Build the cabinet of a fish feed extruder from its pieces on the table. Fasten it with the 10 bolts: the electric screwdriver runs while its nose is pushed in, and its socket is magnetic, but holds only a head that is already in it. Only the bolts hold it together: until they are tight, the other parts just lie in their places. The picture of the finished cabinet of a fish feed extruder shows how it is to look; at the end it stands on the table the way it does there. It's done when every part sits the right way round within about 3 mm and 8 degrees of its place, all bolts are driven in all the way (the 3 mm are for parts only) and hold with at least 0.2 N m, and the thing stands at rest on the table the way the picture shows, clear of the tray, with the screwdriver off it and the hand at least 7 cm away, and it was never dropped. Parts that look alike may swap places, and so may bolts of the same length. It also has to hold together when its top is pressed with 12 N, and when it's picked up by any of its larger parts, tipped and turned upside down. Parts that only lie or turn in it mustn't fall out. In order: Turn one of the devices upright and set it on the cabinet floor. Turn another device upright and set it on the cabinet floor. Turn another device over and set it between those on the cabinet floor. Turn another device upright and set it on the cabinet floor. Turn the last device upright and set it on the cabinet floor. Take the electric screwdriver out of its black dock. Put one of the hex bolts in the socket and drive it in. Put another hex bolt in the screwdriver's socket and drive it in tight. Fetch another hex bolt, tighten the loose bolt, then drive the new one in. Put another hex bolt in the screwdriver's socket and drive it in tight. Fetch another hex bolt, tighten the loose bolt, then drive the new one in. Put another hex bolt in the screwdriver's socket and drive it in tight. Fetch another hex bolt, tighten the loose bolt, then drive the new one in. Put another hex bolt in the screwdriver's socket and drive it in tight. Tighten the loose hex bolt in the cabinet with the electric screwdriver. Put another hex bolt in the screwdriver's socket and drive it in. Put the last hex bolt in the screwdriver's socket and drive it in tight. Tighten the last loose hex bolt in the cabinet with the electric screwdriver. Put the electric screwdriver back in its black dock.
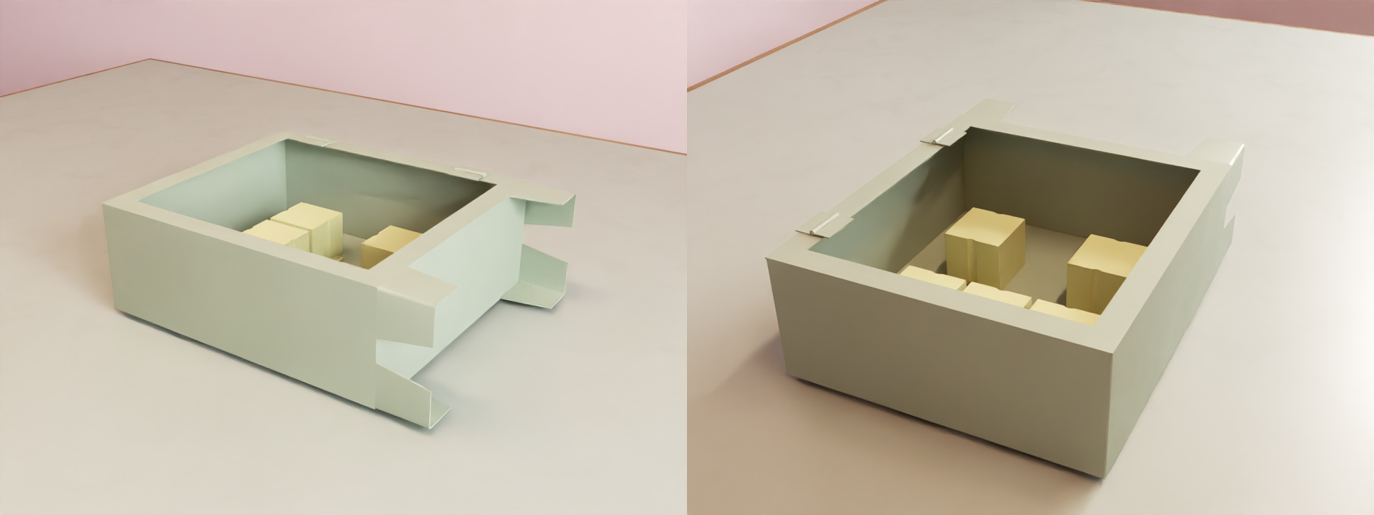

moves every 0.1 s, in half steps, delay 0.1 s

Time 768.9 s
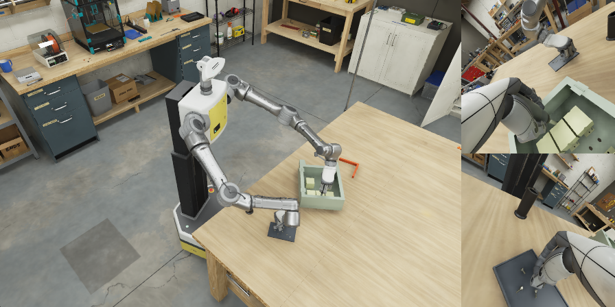C543 R563882521499600497478502598000t519545622i520557623m507548569r489546561e492800509 L626851564505600507527491596022t515469633i526431634m507431634r489454561e578785651

Rt500505498 Lt493465485
R498492502t500505498 L496492506t493465485
R500486502t500505498 L496486506t493465485
R500474502498500500500t500504498e506484494 L496476504t493465485
R500462500496502500500t500504498 L496468504t493465485
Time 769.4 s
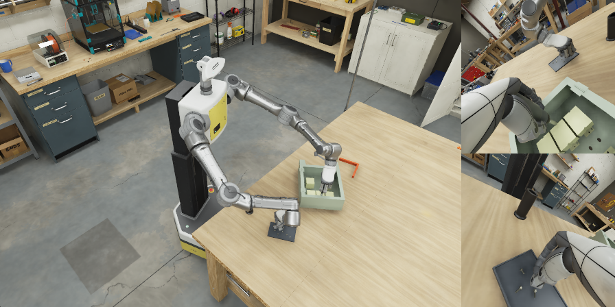C543 R563881520499600497478502598000t519545622i520557623m507548569r489546561e492799509 L626850564505600507527491596022t515469633i526431634m507431634r489454561e579785652

R498454494490504500500t500505498 L496456504t493465485e508476500
R499454484482508501500t500505498 L496444502t493465485
R501458474470514503500t500505498 L496432500t493465485
R503464468460520502500t500504498 L496428502t493465485
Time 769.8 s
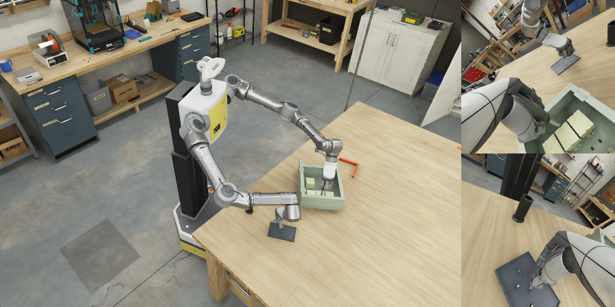C543 R563873518499599490481510598000t519545622i520557623m507548569r489546561e489794504 L626842564505600507527491596022t515469633i526431634m507431634r489454561e581781654

R505470464454524500500t500504498 L496424502t493465485
R509476464450526496500t500504498 L494418502t493465485
R519480465450526488500t500505498 L488422498498498500500t493465485
R527480469451528482500t500505498 L478428489498496500500t493465485
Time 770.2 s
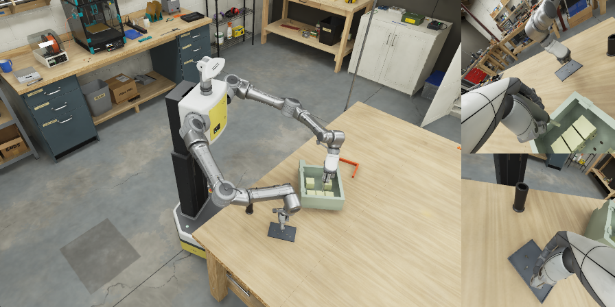C543 R565867509494592460497540592000t519545622i520557623m507548569r489546561e487787501 L625828564505600507526491596022t515469633i526431634m507431634r489454561e584775656

R533480475453528474500t500505498 L467436479500492502500t493465485e500468490
R539480484457526468500t500504498 L457440468500492502500t493465485
R542480494462522462500t500504498 L449444464500490500500t493465485
R546482506464520458500t500504498 L447450464500490500500t493465485
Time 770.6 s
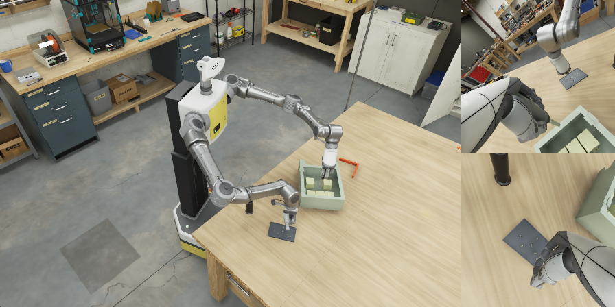C543 R573862501498573431526567570000t519545622i520557623m507548569r489546561e486786500 L618813558505600507522492597022t515469633i526431634m507431634r489454561e585769657

R547480518468518453500t500504498 L445448464500490500500t493465485
R547478528474516449500t500504498 L445448464500490500500t493465485
R546478540478512445500t500504498 L447448464498490500500t493465485
R546478552482508443500t500504498 L450446462498488500500t493465485
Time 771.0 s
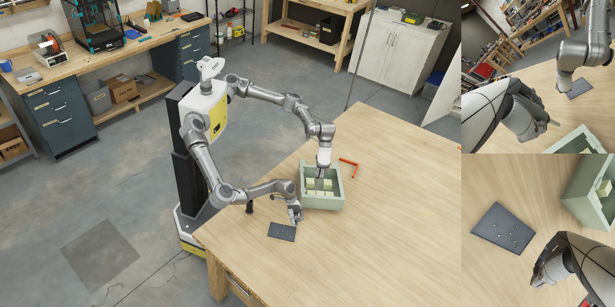C543 R584857503509556418557565551000t519545622i520557623m507548569r489546561e485792502 L607803550504600508514491599022t515469633i526431634m507431634r489454561e584765653

R543480562486504441500t500505498 L449448464500488500500t493465485
R539482572492500442500t500505498 L447448464500490500500t493465485e485468465
R531484583496496442500t500504498 L449454466498490500500t493465485
R524484591498494442500t500504498 L453462468498490500500t493465485
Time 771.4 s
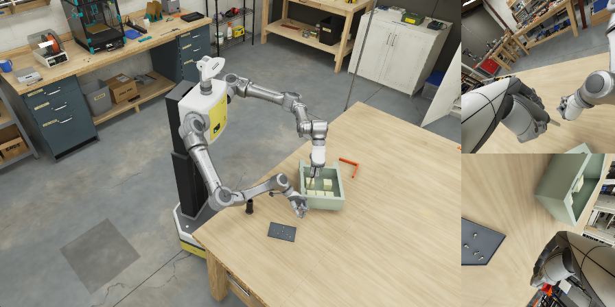C543 R593852516526544414580540544000t519545622i520557623m507548569r489546561e483805507 L597793541504600508506492600022t515469633i526431634m507431634r489454561e582759648

R516484595502490444500t500504498e482574543 L463482474500492500500t493465485
R510480594504486448500t500504498 L473500481500494500500t493465485
R505476582504486458500t500504498 L483526487t493465485
R501470568503488466500t500504498 L492544494t493465485
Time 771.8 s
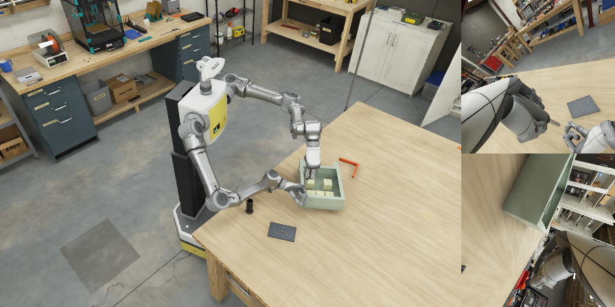C543 R597847535546533418586507551000t519545622i520556623m507548569r489546561e479819516 L590792535503600508500492600022t515469633i526431634m507431634r489454561e580757643

R500466548501492478500t500504498 L496552502t493465485e498528498
R499466528500496488500t500504498 L496550504t493465485
R499470514500498494500t500504498e508492498 L496536504t493465485
R500476506t500504498 L498522504t493465485
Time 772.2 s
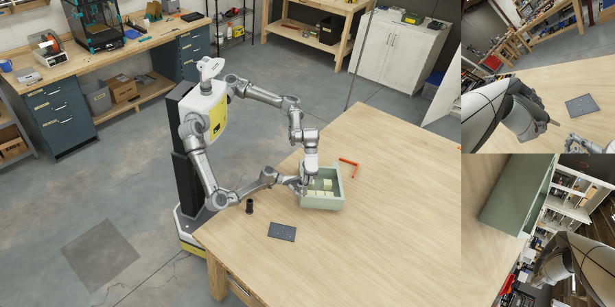C543 R597840544554528421583494555000t519545622i520556623m507548569r489546561e477824519 L590802535503600508500492600022t515469633i526431634m507431634r489454561e579762643

R498486502498500498500t500504498 L498508504t493465485
Rt500504498 Lt493465485
R498498502t500504498 L498496504t493465485
Rt500504498 Lt493465485
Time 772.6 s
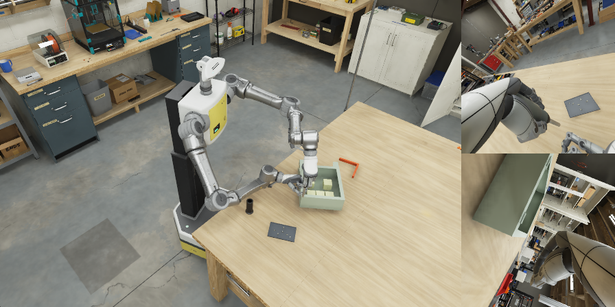C543 R597838544555527421583493555000t519545622i520556623m507548569r489546561e478822519 L589805535503600508500492600022t515469633i526431634m507431634r489454561e579765643

Rt500504498 Lt493465485
Rt500504498 Lt493465485
Rt500504498 Lt493465485
Rt500504498 Lt493465485
Rt500504498 Lt493465485
Rt500504498 Lt493465485
Rt500504498 Lt493465485
Rt500504498 Lt493465485
Rt500504498 Lt493465485
Rt500504498 Lt493465485
Rt500504498 Lt493465485
Rt500504498 Lt493465485
Rt500504498 Lt493465485
Rt500504498 Lt493465485
Rt500504498 Lt493465485
Rt500504498 Lt493465485
Rt500504498 Lt493465485
Rt500504498 Lt493465485
Rt500504498 Lt493465485
Rt500504498 Lt493465485
Rt500504498 Lt493465485
Rt500504498 Lt493465485
Rt500504498 Lt493465485
Rt500504498 Lt493465485
Rt500504498 Lt493465485
Rt500504498 Lt493465485
Rt500504498 Lt493465485
Rt500504498 Lt493465485
Rt500504498 Lt493465485i498515495
Rt500504498 Lt493465485
Rt500504498 Lt493465485
Rt500504498 Lt493465485i496513495
Rt500504498 Lt493465485
Rt500504498 Lt493465485
Rt500504498 Lt493465485i497515495
Rt500504498 Lt493465485
Rt500504498 Lt493465485
Rt500504498 Lt493465485i497514495
Rt500504498 Lt493465485
Rt500504498 Lt493465485
Rt500504498 Lt493465485
Rt500504498 Lt493465485
Rt500504498 Lt493465485
Rt500504498 Lt493465485
Rt500504498 Lt493465485
Rt500504498 Lt493465485
Rt500504498 Lt493465485
Rt500504498 Lt493465485
Rt500504498 Lt493465485
Rt500504498 Lt493465485
Rt500504498 Lt493465485
Rt500504498 Lt493465485
Rt500504498 Lt493465485
Rt500504498 Lt493465485
Rt500504498 Lt493465485
Rt500504498 Lt493465485
Rt500504498 Lt493465485
Rt500504498 Lt493465485
Rt500504498 Lt493465485
Rt500504498 Lt493465485
Rt500504498 Lt493465485
Rt500504498 Lt493465485
Rt500504498 Lt493465485
Rt500504498 Lt493465485
Rt500504498 Lt493465485
Rt500504498 Lt493465485
Rt500504498 Lt493465485
Rt500504498 Lt493465485
Rt500504498 Lt493465485
Rt500504498 Lt493465485i497515495
Rt500504498 Lt493465485
Rt500504498 Lt493465485
Rt500504498 Lt493465485i496514495
Rt500504498 Lt493465485
Rt500504498 Lt493465485
Rt500504498 Lt493465485
Rt500504498 Lt493465485i497515494
Rt500504498 Lt493465485
Rt500504498 Lt493465485
Rt500504498 Lt493465485i497515495
Rt500504498 Lt493465485
Rt500504498 Lt493465485
Rt500504498 Lt493465485
Rt500504498 Lt493465485
Rt500504498 Lt493465485
Rt500504498 Lt493465485
Rt500504498 Lt493465485
Rt500504498 Lt493465485
Rt500504498 Lt493465485
Rt500504498i501496498 Lt493465485
Rt500504498 Lt493465485
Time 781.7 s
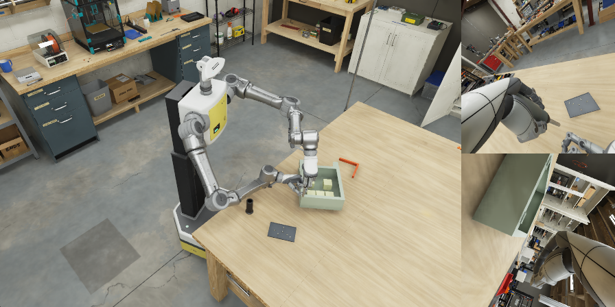C543 R597838544555527421583493555000t519545622i520556623m507548569r489546561e478822519 L590805535503600508500492600022t515469633i527431634m507431634r489454561e579765643

Rt500504498 Lt493465485
Rt500504498 Lt493465485
Rt500504498 Lt493465485
Rt500504498 Lt493465485
Rt500504499 Lt493465485
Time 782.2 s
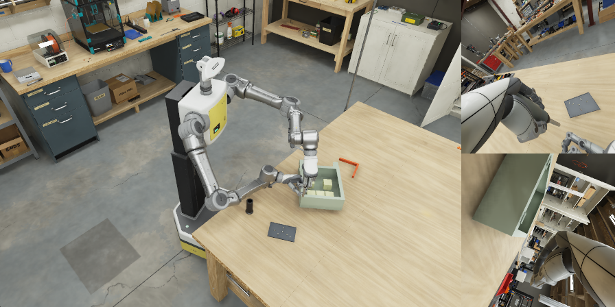C543 R597838544555527421583493555000t519545622i520556623m507548569r489546561e478822519 L590805535503600508500492600022t515469633i527431634m507431634r489454561e579765643

Rt500504499 Lt493465485
Rt500504498 Lt493465485
Rt500504498 Lt493465485
Rt500504498 Lt493465485
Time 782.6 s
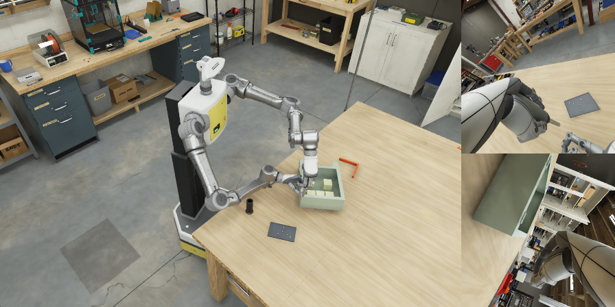C543 R597838544555527421583493555000t519545622i520556623m507548569r489546561e478822519 L590805535503600508500492600022t515469633i527431634m507431634r489454561e579765643

Rt500504498 Lt493465485
Rt500504498 Lt493465485
Rt500504498 Lt493465485
Rt500504498 Lt493465485
Lt493465485
Lt493465485
Lt493465485
Lt493465485
Lt493465485
Lt493465485
Lt493465485
Lt493465485
Lt493465485
Lt493465485
R496496500 L498496504500506500500t493465485
R492496492 L498494504500520500500t493465485
R487494481 L498494504500536500500t493465485
R481492471 L498496504500550500500t493465485
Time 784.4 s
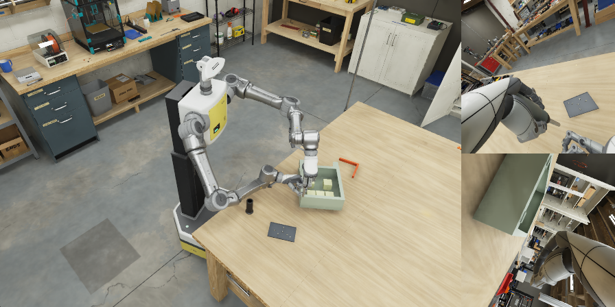C543 R597838543555527421583493555000t519545622i520556623m507548569r489546561e477822518 L590805535503600508506492599022t515469633i527431634m507431634r489454561e579764643

R479490467 L498496504498554500500t493465485
R481490467 L498494502498550500500t493465485
R485490475 L498494504500538500500t493465485
R491490488 Lt493465485
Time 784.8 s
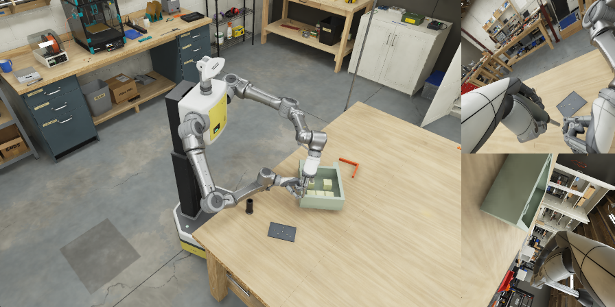C543 R593837536555527421583493555000t519545622i520556623m507548569r489546561e472820514 L590805535506600505541493591022t515469633i527431634m507431634r489454561e576763638

R496490498 Lt493465485
L500494506500500498500t493465485
Lt493465485
Lt493465485
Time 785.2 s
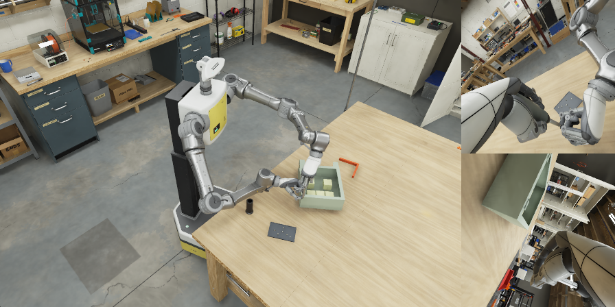C543 R592835534555527421583493555000t519545622i520556623m507548569r489546561e470819512 L590805536507600505548492587022t515469633i527431634m507431634r489454561e575762636

Lt493465485
Lt493465485
Lt493465485
Lt493465485
Lt493465485
Lt493465485
Lt493465485
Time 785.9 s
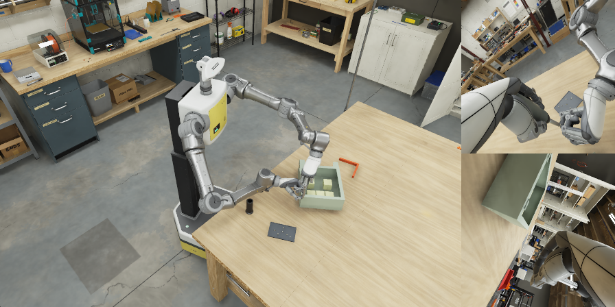C543 R592835534555527421583493555000t519545622i520556623m507548569r489546561e470819512 L590805536507600506548492587022t515469633i527431634m507431634r489454561e575762636

Lt493465485
Lt493465485
Lt493465485
Lt493465485
Lt493465485
Lt493465485
Rt501504499 Lt493465485
Lt493465485
Lt493465485
Lt493465485
Lt493465485
Lt493465485
Lt493465485
Lt493465485
Lt493465485
R498496502 Lt493465485
R500492502 Lt493465485
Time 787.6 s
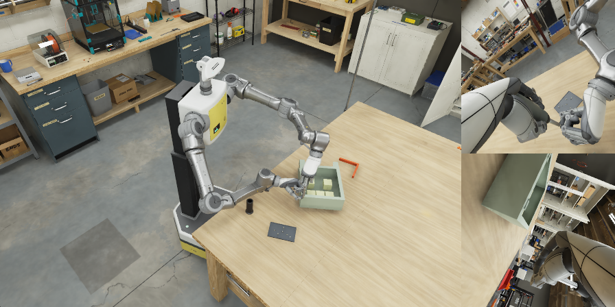C543 R592835534555527421583493555000t519545622i520556623m507548569r489546561e470819512 L590805536507600506548492587022t515469633i527431634m507431634r489454561e575762636

R502492502 Lt493465485
R502492502 Lt493465485
Lt493465485
R498496504 Lt493465485
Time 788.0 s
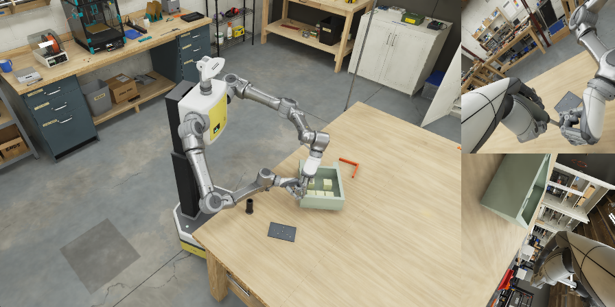C543 R593835534555527421583493555000t519545622i520556623m507548569r489546561e471819512 L590805536507600506548492587022t515469633i527431634m507431634r489454561e575762636

Lt493465485
R496498506 Lt493465485
R496498504 Lt493465485
R496498500 Lt493465485
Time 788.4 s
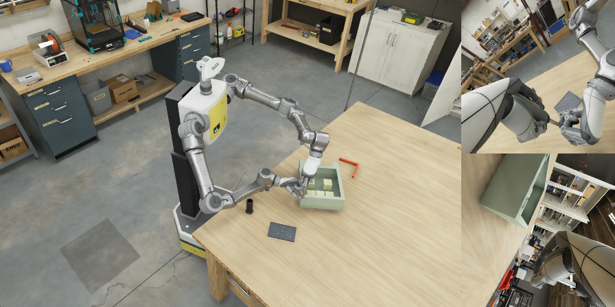C543 R592834534555527421583493555000t519545622i520556623m507548569r489546561e471819512 L590805536507600506548492587022t515469633i527431634m507431634r489454561e575762636

R498496498 Lt493465485
R502496500 Lt493465485
R504496504 Lt493465485
R502496506 Lt493465485
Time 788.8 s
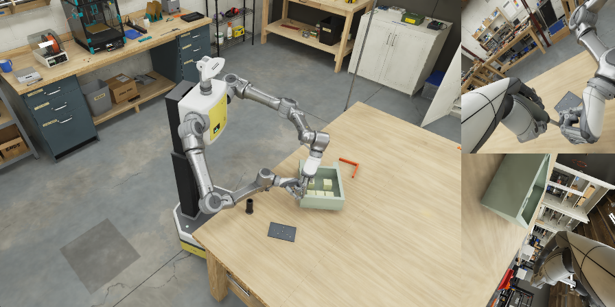C543 R592834534555527421583493555000t519545622i520556623m507548569r489546561e470819512 L590805536507600506548492587022t515469633i527431634m507431634r489454561e575762636

R498496508e506494498 Lt493465485
R494496506 Lt493465485
R494496502 Lt493465485
R496498498 Lt493465485
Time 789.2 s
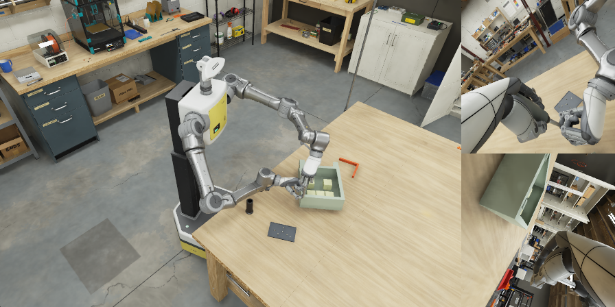C543 R592834534555527421583493555000t519545622i520556623m507548569r489546561e471818512 L590805536507600506548492587022t515469633i527431634m507431634r489454561e575762636

Lt493465485
R502498500 Lt493465485
R504496502i500496498 Lt492465485
R502496506m500500501r500500501 Lt493465485
